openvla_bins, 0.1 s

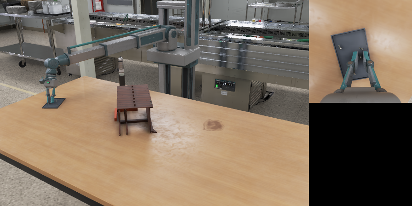R -647 -16 1926, -5 100 7, -98 -7 21, 13. Base. Camera 763, -3 -92 -40

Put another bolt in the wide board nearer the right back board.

128 128 128 128 128 128 17 128 128 128
